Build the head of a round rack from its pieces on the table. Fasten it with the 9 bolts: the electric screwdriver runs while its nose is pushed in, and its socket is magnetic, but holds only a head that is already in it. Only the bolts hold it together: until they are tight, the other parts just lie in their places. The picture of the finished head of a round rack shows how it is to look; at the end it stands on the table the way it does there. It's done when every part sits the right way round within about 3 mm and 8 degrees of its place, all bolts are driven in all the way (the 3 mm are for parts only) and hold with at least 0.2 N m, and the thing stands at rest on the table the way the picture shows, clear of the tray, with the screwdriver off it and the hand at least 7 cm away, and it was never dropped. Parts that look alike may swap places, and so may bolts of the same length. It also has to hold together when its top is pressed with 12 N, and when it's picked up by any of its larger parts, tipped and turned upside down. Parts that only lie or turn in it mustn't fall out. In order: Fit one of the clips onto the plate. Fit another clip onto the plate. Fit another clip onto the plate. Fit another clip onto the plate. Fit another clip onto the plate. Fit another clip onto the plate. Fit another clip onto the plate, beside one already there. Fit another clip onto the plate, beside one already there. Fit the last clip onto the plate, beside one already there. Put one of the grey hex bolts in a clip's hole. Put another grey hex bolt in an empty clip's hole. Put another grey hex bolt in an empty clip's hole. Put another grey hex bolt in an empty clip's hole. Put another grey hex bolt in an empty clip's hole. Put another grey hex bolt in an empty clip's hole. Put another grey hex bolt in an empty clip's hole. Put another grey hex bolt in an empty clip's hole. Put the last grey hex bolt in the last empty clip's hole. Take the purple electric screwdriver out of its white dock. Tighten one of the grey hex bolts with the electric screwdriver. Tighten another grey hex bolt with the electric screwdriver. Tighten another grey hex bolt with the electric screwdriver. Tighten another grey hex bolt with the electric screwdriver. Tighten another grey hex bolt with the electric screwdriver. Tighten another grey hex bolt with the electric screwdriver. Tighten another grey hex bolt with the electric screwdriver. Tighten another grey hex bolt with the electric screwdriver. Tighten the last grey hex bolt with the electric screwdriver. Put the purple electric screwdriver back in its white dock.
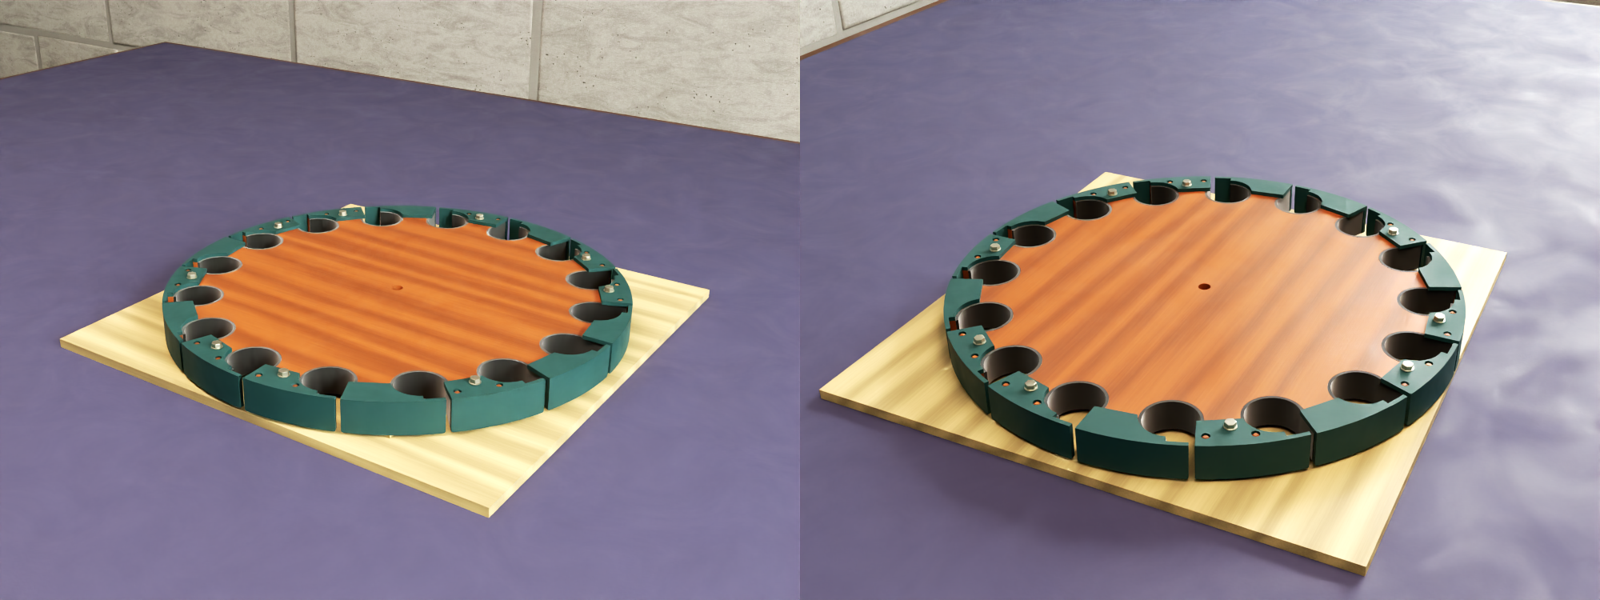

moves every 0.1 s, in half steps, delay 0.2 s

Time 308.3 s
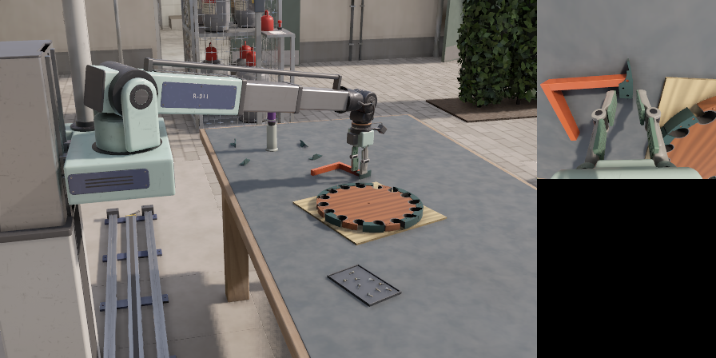C521 R573672712500600500556500417029e554610697

R500510500
hold
hold
R500500500500500500489
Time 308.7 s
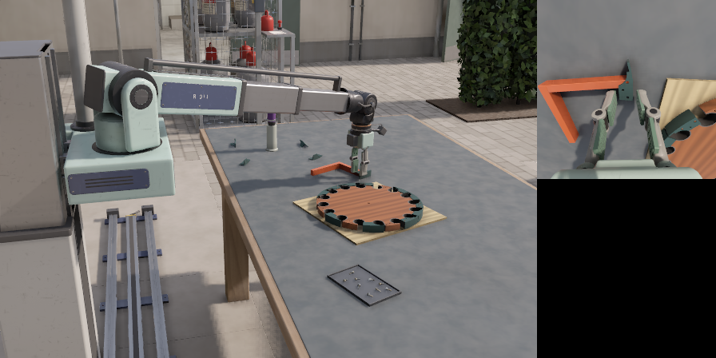C521 R573673712500600500556500417029e554612697

hold
hold
hold
R500500500500500500497
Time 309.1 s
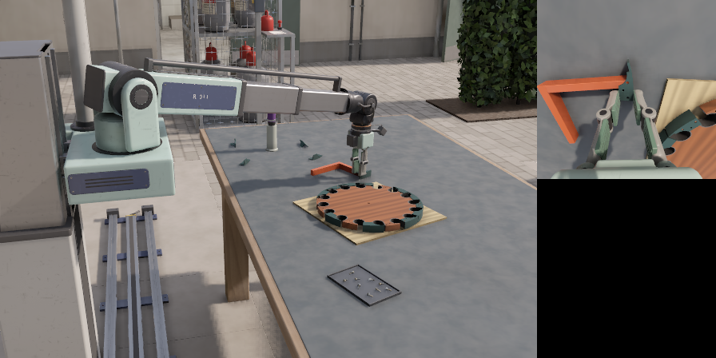C521 R573673712500600500556500417020e554612697

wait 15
R501494497
R503478494
R503458480500504500500
R498442455500512500500
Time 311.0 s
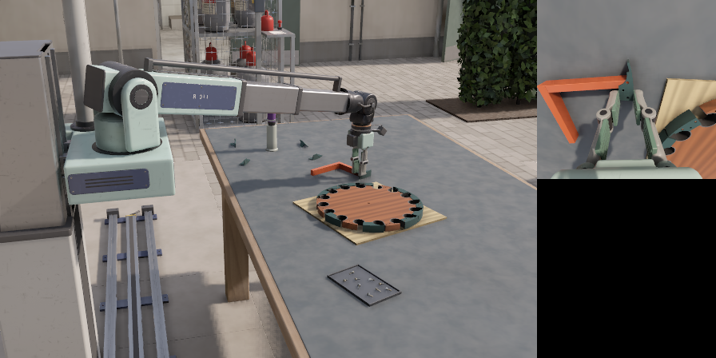C521 R573673712500600500556500417020e554611697

R492438427500524500500
R486442400500534500500
R479450384500540500500
R472460374500542500500
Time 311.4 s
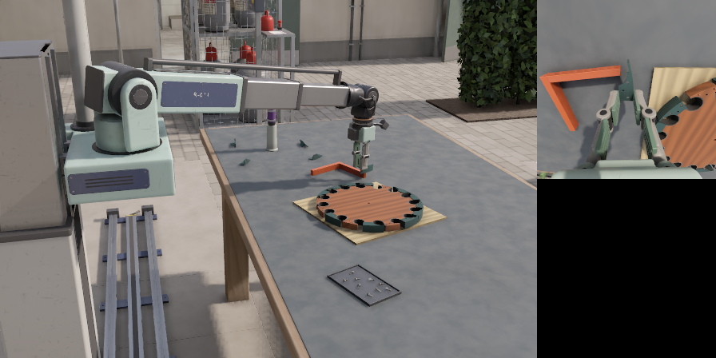C521 R573664704500600500549500413020e553602687

R468464371500544500500
R465470369500544500500
R464478372500542500500
R464486372500542500500
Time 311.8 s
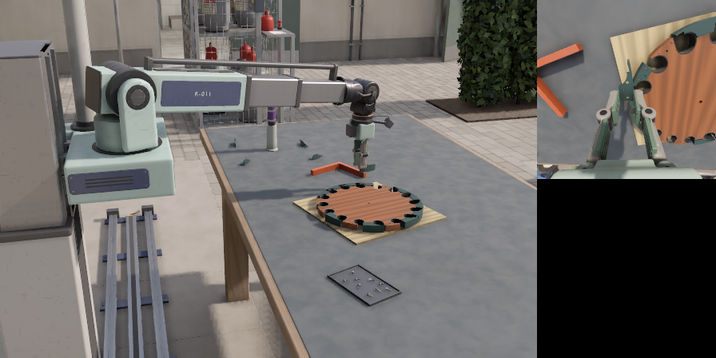C521 R568657684500600501526501404020e547596668

R462494373498542501500
R459498376498542501500
R459500374498542501500
R462502373500542500500
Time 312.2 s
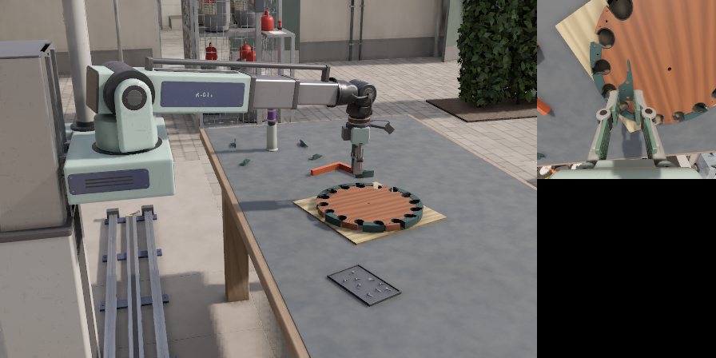C521 R562655662500600501502501400020e539595648

R466504371500542500500
R467508370500542500500
R464514372500544500500
R463524374498546501500
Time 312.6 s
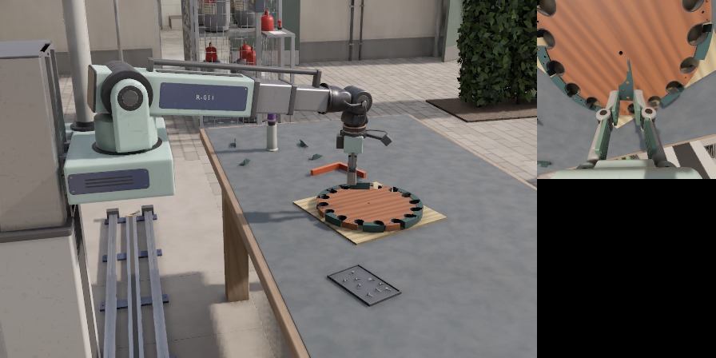C521 R556655642500600501478501402020e532595629

R464540385498542501500
R475556409498534501500
R484566438500524500500
R494562472
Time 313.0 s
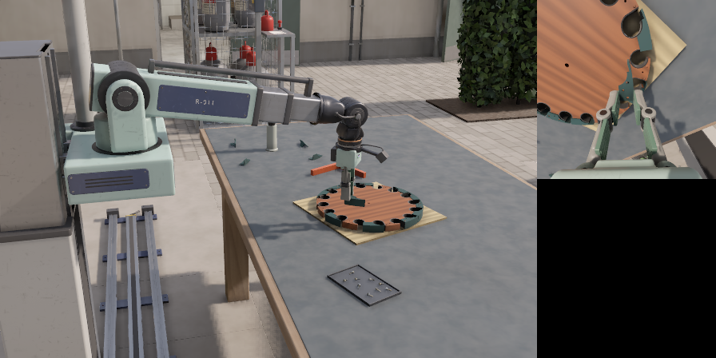C521 R551660621500600501455501411020e526599613

R498548492
R501528502
hold
hold
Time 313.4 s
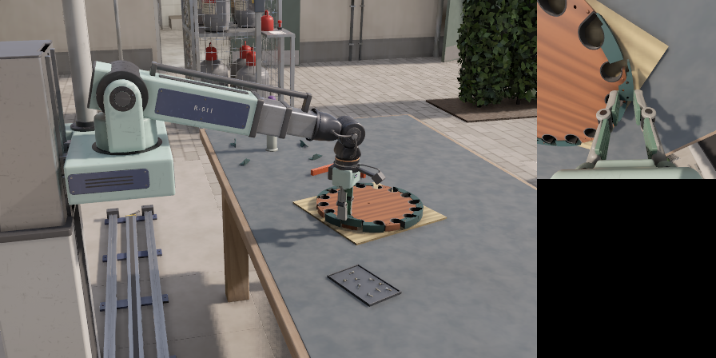C521 R549669616500600501448501415020e525607610

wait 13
R500500504
R502502508
R501504511
R502506508
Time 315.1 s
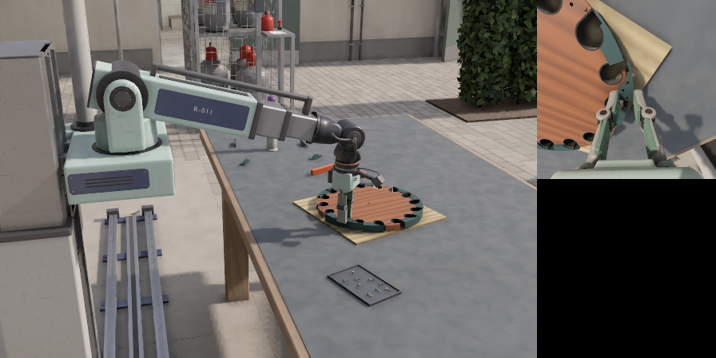C521 R549670617500600501448501415020e526607610

hold
R501504502
R500504500
R500504500500500500515
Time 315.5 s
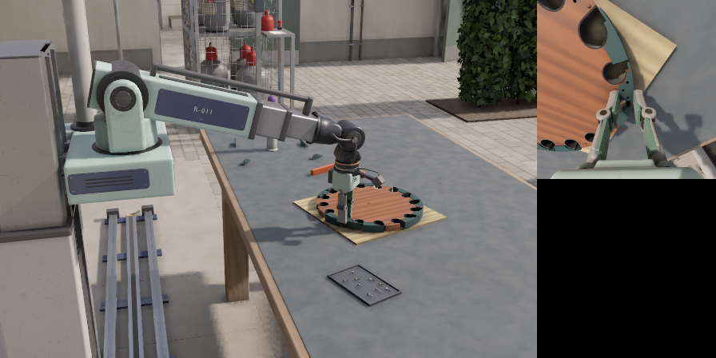C521 R550671618500600501448501415020e526608611

R500502500500500500504
hold
hold
hold
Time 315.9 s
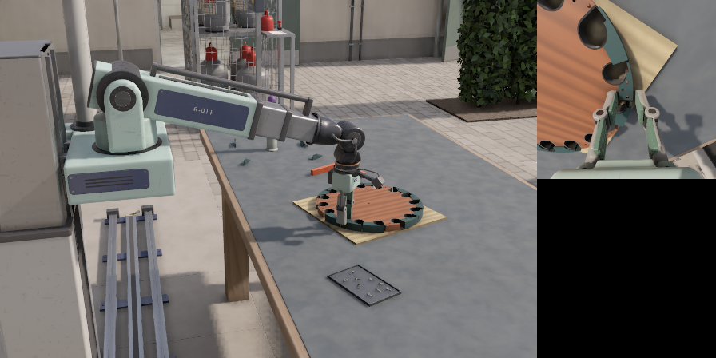C521 R550671618500600501448501415034e526608611

hold
hold
hold
hold
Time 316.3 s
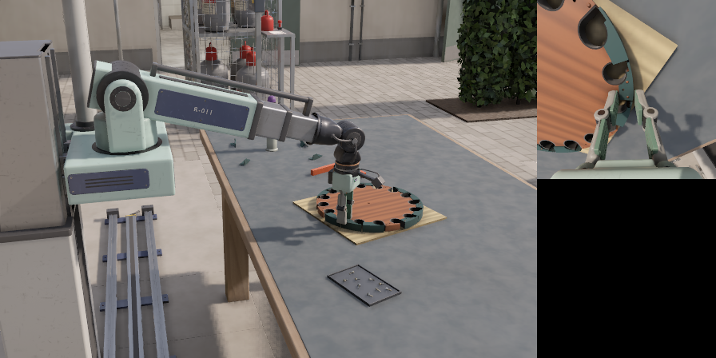C521 R550671618500600501448501415024e526608611

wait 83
R500500500
R499486503
R498466505
R488450525502500504500
R473446551503498510540
R457452580507496517540
R448458601507496521540
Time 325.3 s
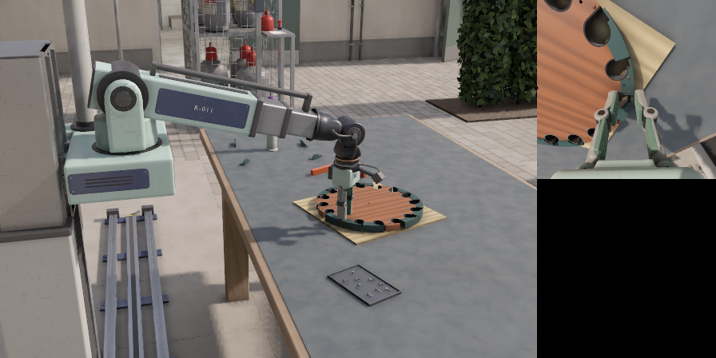C521 R549666620499600502448501415024e525602614

R443466613509496525540
R442472619511496524518
R439480622512496526500
R435486627512496526500
